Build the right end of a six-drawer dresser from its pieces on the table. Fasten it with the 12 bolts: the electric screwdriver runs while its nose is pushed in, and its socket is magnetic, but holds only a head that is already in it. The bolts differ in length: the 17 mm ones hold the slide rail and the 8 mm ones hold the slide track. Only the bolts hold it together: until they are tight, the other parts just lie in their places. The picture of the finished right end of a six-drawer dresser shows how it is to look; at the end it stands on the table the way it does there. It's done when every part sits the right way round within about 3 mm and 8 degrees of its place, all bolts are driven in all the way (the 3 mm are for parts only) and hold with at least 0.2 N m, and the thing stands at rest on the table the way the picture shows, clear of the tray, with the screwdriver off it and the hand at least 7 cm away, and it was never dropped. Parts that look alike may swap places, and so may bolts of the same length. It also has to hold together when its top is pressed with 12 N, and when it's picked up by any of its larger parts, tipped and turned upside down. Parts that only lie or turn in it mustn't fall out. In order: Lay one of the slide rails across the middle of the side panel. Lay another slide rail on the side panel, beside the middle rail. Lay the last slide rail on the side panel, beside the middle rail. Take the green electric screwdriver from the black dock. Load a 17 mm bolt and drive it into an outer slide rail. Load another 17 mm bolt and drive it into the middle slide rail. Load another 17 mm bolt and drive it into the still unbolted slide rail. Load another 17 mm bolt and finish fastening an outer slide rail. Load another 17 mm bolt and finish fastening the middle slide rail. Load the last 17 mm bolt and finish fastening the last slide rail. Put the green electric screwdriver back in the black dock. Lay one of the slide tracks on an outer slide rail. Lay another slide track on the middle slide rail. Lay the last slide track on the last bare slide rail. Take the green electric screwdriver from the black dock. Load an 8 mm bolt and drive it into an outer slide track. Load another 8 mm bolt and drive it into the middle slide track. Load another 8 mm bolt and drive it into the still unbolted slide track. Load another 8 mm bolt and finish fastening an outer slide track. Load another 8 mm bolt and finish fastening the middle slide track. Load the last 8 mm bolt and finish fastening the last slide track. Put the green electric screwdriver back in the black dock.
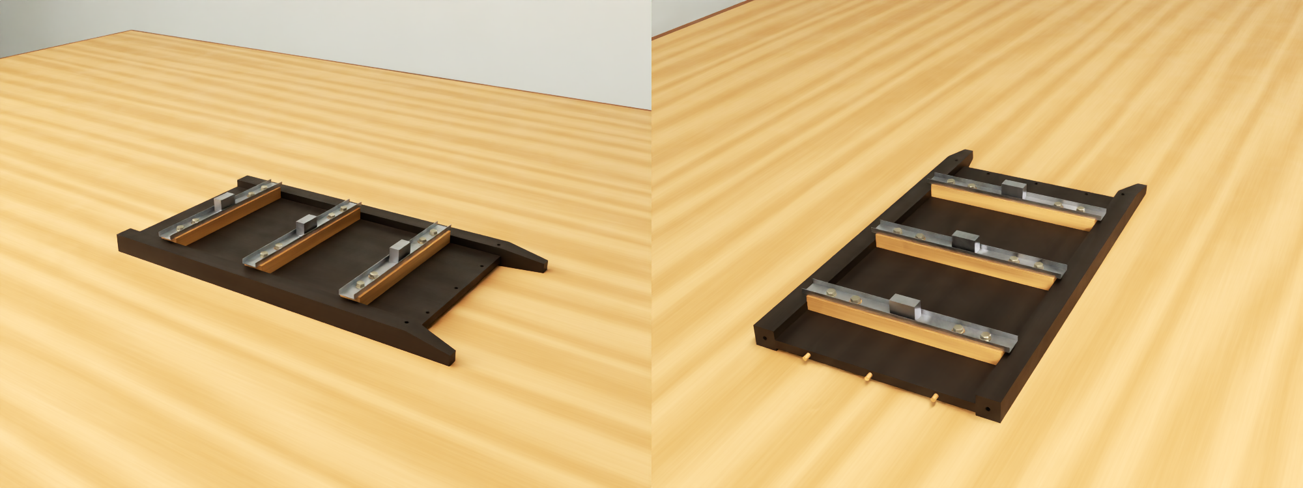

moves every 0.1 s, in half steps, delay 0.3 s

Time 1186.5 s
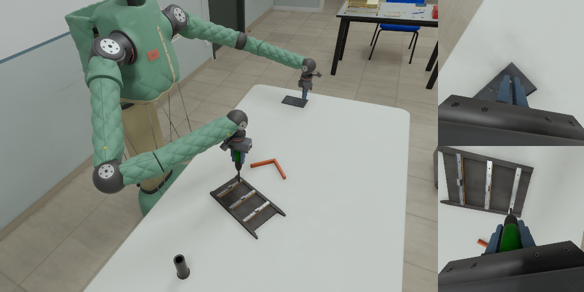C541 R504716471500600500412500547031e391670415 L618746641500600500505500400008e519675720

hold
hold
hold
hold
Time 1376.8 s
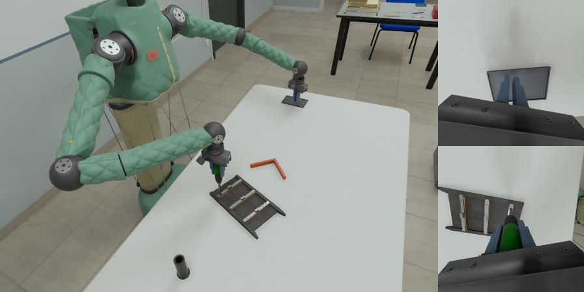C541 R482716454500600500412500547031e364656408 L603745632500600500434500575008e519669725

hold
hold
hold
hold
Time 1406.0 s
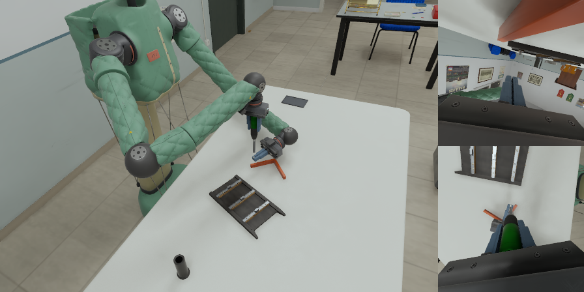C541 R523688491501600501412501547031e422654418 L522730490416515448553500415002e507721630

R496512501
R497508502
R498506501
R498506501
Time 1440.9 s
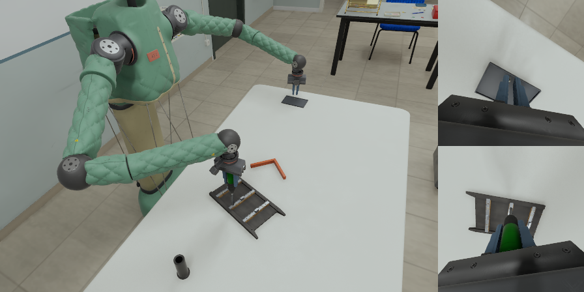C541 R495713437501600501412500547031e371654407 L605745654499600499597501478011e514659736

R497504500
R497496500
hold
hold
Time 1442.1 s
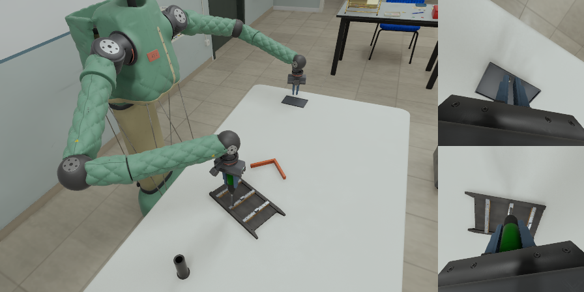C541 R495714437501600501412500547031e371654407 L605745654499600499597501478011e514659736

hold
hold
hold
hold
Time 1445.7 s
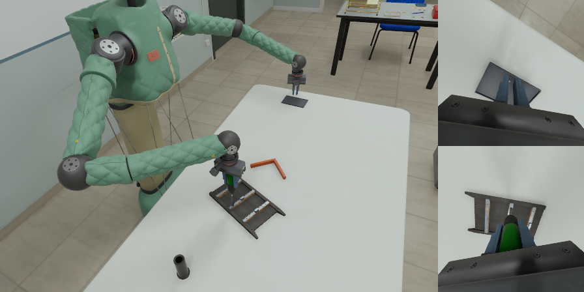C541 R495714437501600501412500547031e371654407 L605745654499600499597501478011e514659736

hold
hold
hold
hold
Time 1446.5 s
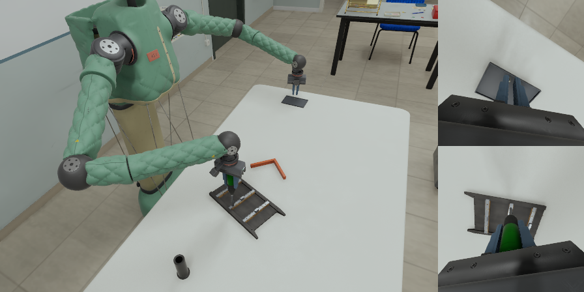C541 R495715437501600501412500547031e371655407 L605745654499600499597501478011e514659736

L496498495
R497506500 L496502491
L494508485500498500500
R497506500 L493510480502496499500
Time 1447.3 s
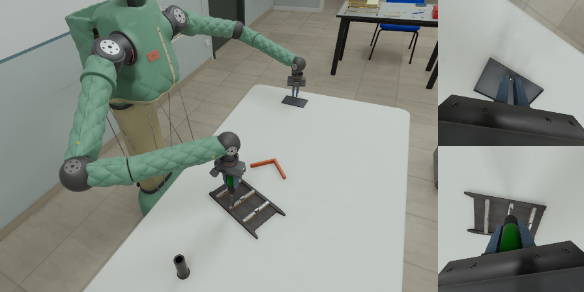C541 R495715437501600501412500547031e371657408 L605748650499600499598500479011e514662735

L497506500
L497502500
R497506500
R497508500 L499498498500498500496
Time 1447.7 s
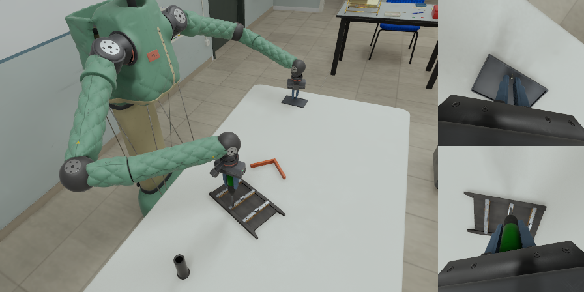C541 R495716437501600501412500547031e371657408 L604751648499600500598500479011e515664733

hold
hold
L497496500500500500497
R497508500
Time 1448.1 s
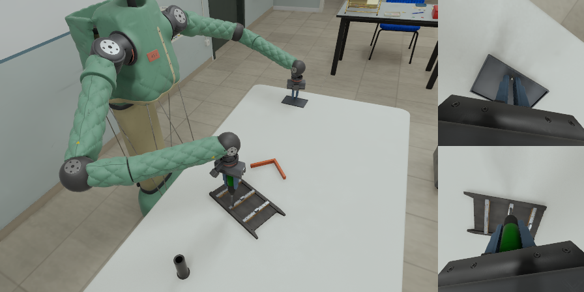C541 R495716437501600501412500547031e371657408 L604752648499600499598501480007e515664733

hold
hold
L494494492
L488494484
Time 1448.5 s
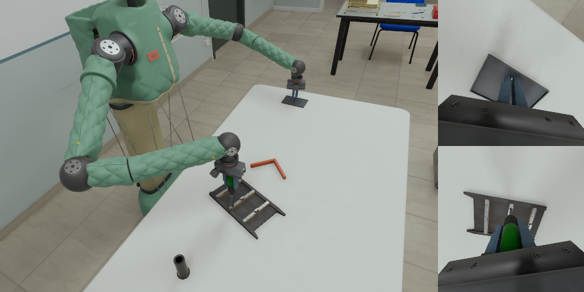C541 R495716437501600501412500547031e371658408 L604751648499600499598501480006e515664733

L486496481
R497506500 L487498482
L492498489
L496496495499500498505
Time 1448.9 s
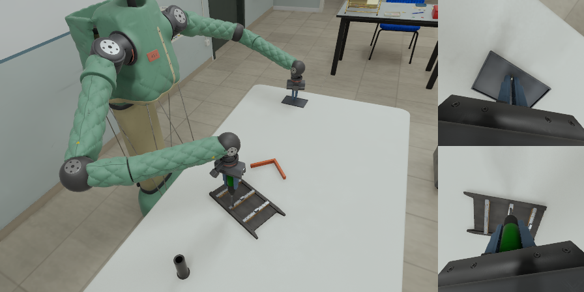C541 R495716437501600501412500547031e371658408 L603751646499600499598501480006e515665732

R498508501
hold
hold
R497508500
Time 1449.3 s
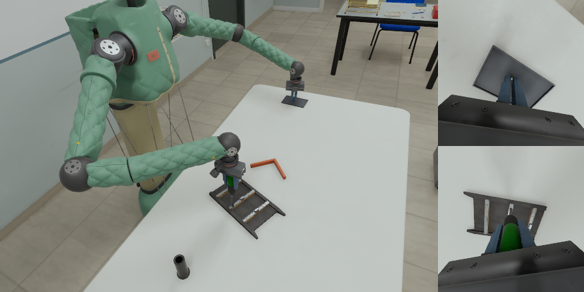C541 R495716436501600501412500547031e371658408 L602751645500600499598500480008e515665732

hold
hold
hold
hold
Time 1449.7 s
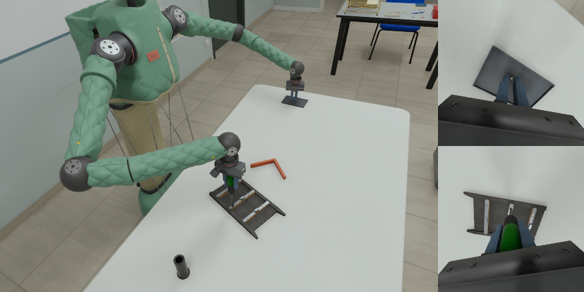C541 R495716437501600501412500547031e371658408 L602751645500600499598500480011e515665732

Le462604469
hold
hold
hold
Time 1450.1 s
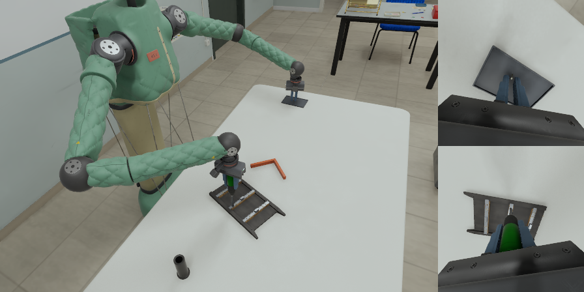C541 R495716437501600501412500547031e371658408 L602751645500600499598500480011e515665732

hold
L497494500
L498486501502500499503
L499480506
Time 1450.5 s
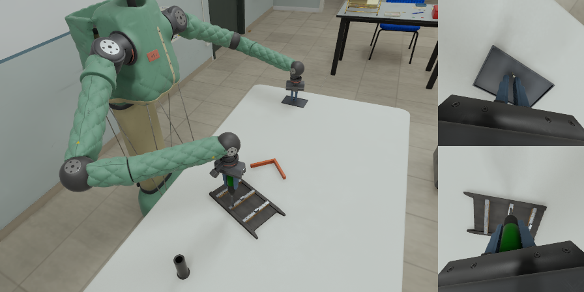C541 R495716437501600501412500547031e371658408 L602751645500600499598500480011e509677730

L499474508
L499476518500500500496
L501480529
L504484529
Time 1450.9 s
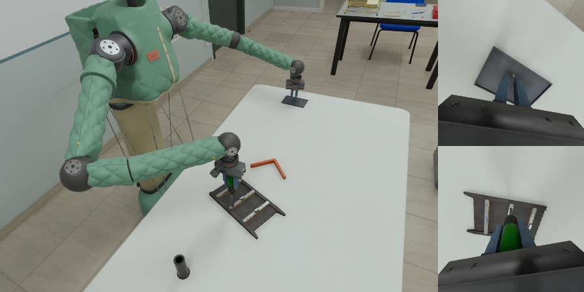C541 R495716437501600501412500547031e371658408 L602749645500600499598500480014e509676730

L505488521
L503492510
hold
L498494501
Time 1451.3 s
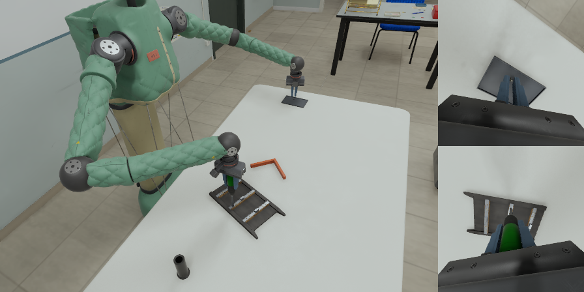C541 R495716437501600501412500547031e371658408 L603746651500600499598500480009e508673733

hold
L497496500
hold
hold
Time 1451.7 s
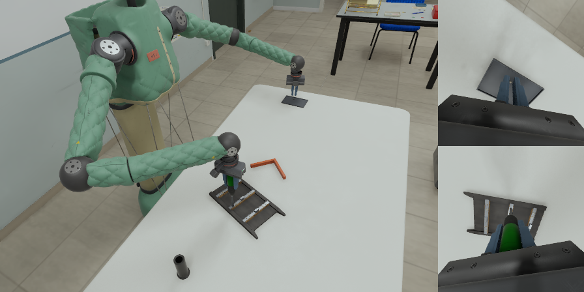C541 R495716437501600501412500547031e371658408 L603745652500600499598500480009e508672734

hold
hold
hold
hold
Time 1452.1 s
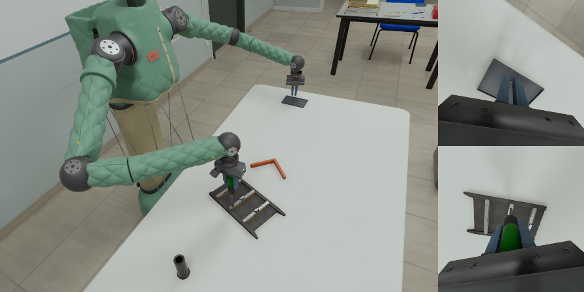C541 R495716437501600501412500547031e371658408 L603745652500600499598500480009e508672734

hold
hold
hold
hold
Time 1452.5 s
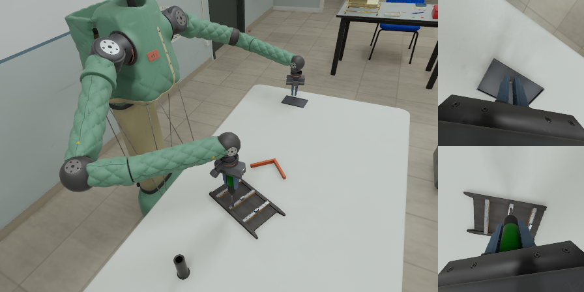C541 R495716437501600501412500547031e371658408 L603745652500600499598500480009e508672734

hold
hold
hold
hold
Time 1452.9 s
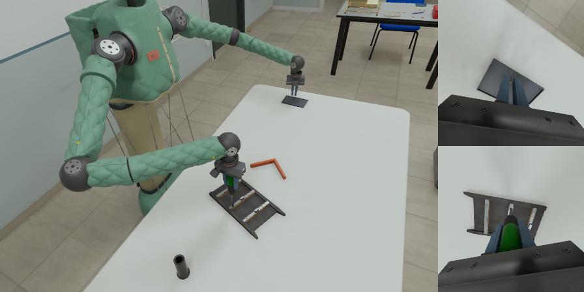C541 R495716437501600501412500547031e371658408 L603745652500600499598500480009e508672734

hold
hold
hold
hold
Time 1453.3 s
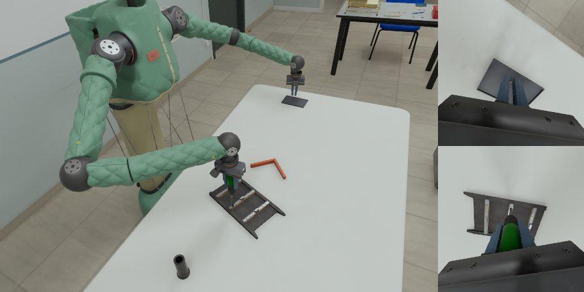C541 R495716437501600501412500547031e371658408 L603745652500600499598500480009e508672734

hold
hold
hold
hold
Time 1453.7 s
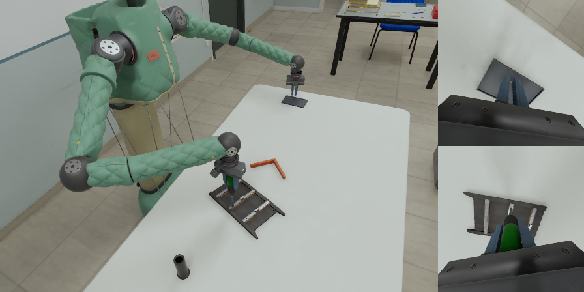C541 R495716437501600501412500547031e371658408 L603745652500600499598500480009e508672734

hold
hold
hold
hold
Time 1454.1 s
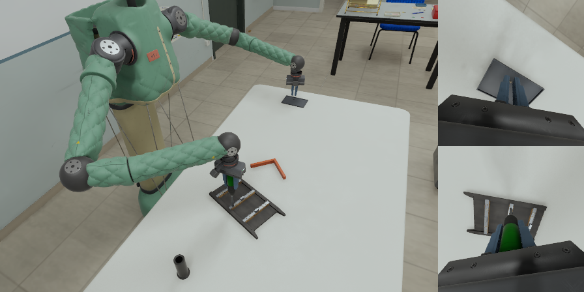C541 R495716437501600501412500547031e371658408 L603745652500600499598500480009e508672734

hold
hold
hold
hold
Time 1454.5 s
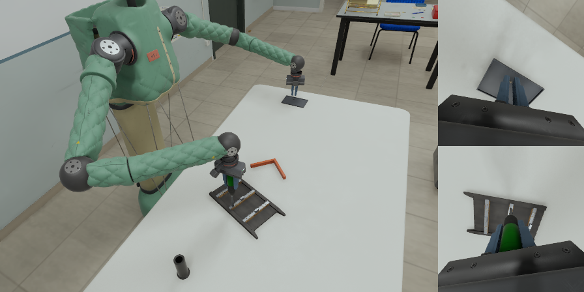C541 R495716437501600501412500547031e371658408 L603745652500600499598500480009e508672734

hold
hold
hold
hold
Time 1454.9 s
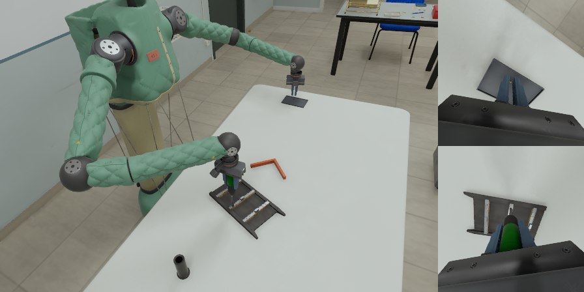C541 R495716437501600501412500547031e371658408 L603745652500600499598500480009e508672734

hold
hold
hold
hold
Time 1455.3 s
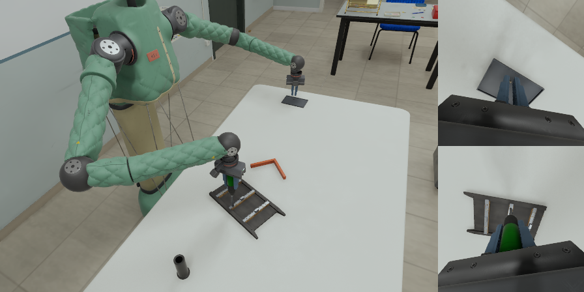C541 R495716437501600501412500547031e371658408 L603745652500600499598500480009e508672734

hold
hold
hold
hold
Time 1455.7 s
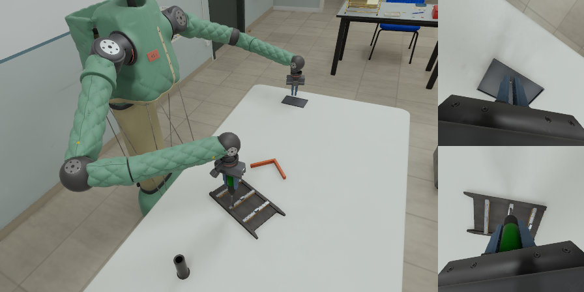C541 R495716437501600501412500547031e371658408 L603745652500600499598500480009e508672734

hold
hold
hold
hold
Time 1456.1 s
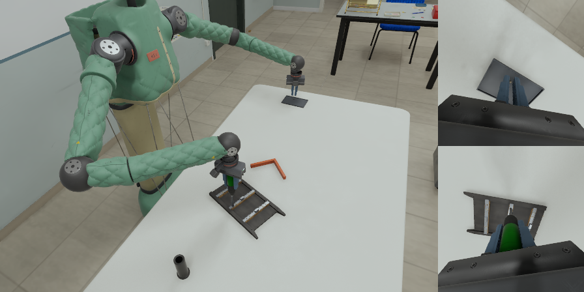C541 R495716437501600501412500547031e371658408 L603745652500600499598500480009e508672734

hold
hold
hold
hold
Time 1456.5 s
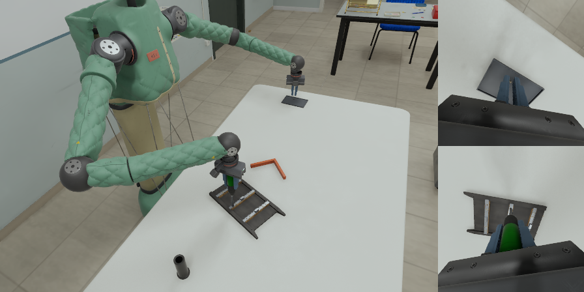C541 R495716437501600501412500547031e371658408 L603745652500600499598500480009e508672734

hold
hold
hold
hold
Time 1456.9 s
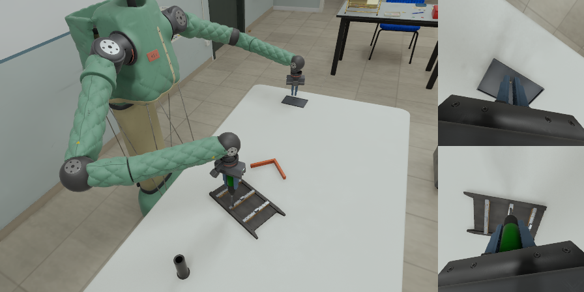C541 R495716437501600501412500547031e371658408 L603745652500600499598500480009e508672734

hold
hold
hold
hold
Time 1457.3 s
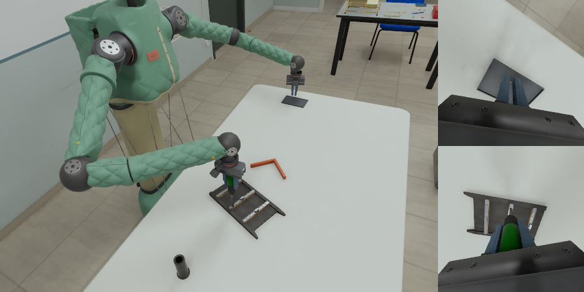C541 R495716437501600501412500547031e371658408 L603745652500600499598500480009e508672734

hold
hold
hold
hold
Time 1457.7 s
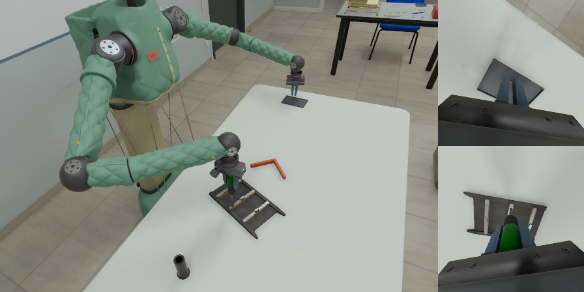C541 R495716437501600501412500547031e371658408 L603745652500600499598500480009e508672734

hold
hold
hold
hold
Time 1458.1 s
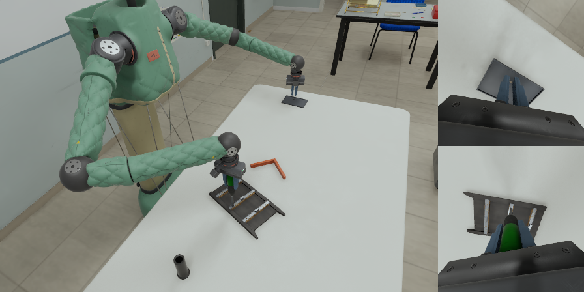C541 R495716437501600501412500547031e371658408 L603745652500600499598500480009e508672734

hold
hold
hold
hold
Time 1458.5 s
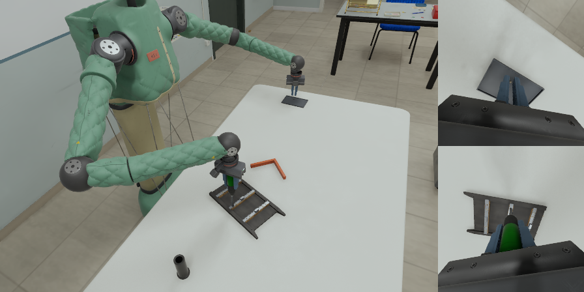C541 R495716437501600501412500547031e371658408 L603745652500600499598500480009e508672734

hold
hold
hold
hold
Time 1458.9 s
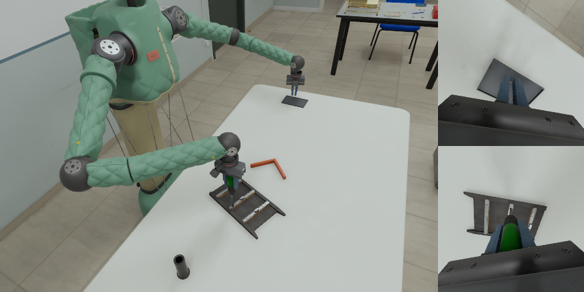C541 R495716437501600501412500547031e371658408 L603745652500600499598500480009e508672734

hold
hold
hold
hold
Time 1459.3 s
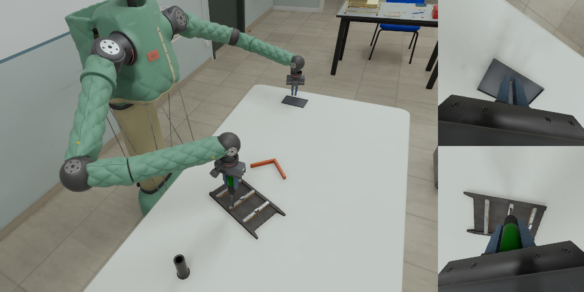C541 R495716437501600501412500547031e371658408 L603745652500600499598500480009e508672734

hold
hold
hold
hold
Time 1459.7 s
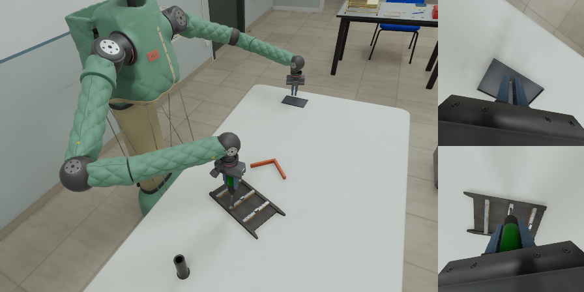C541 R495716437501600501412500547031e371658408 L603745652500600499598500480009e508672734

hold
hold
hold
hold
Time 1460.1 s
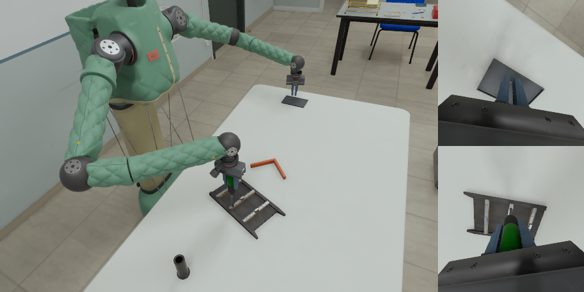C541 R495716437501600501412500547031e371658408 L603745652500600499598500480009e508672734

hold
hold
hold
hold
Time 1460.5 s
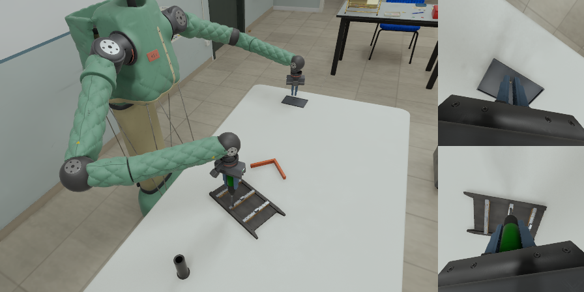C541 R495716437501600501412500547031e371658408 L603745652500600499598500480009e508672734

hold
hold
hold
hold
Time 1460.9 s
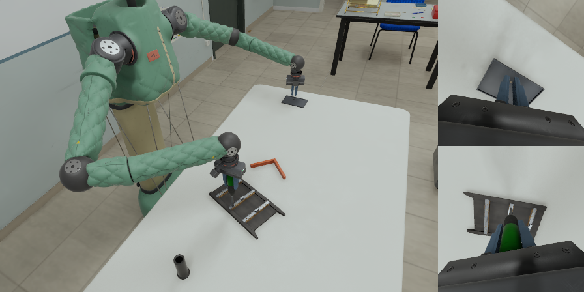C541 R495716437501600501412500547031e371658408 L603745652500600499598500480009e508672734

hold
hold
hold
hold
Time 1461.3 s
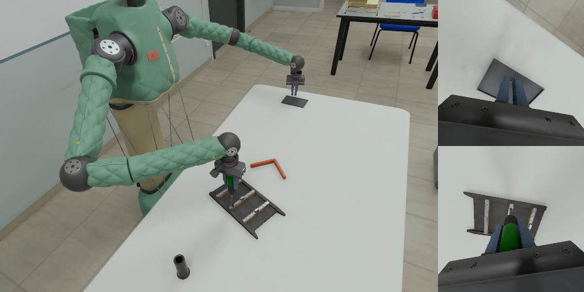C541 R495716437501600501412500547031e371658408 L603745652500600499598500480009e508672734

hold
hold
hold
hold
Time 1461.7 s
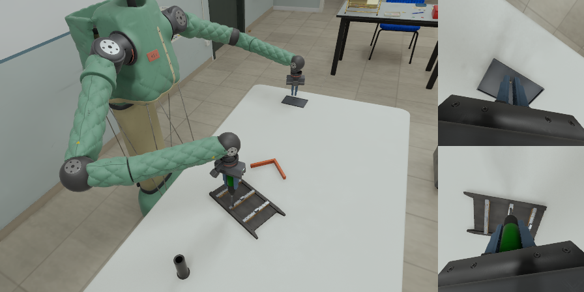C541 R495716437501600501412500547031e371658408 L603745652500600499598500480009e508672734

hold
hold
hold
hold
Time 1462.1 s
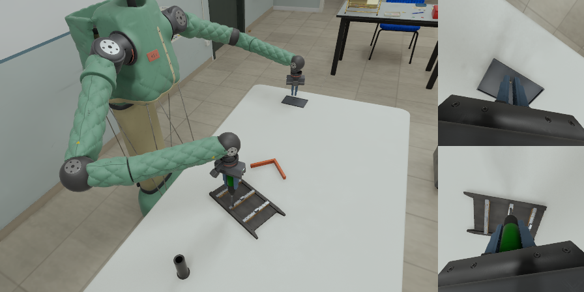C541 R495716437501600501412500547031e371658408 L603745652500600499598500480009e508672734

hold
hold
hold
hold
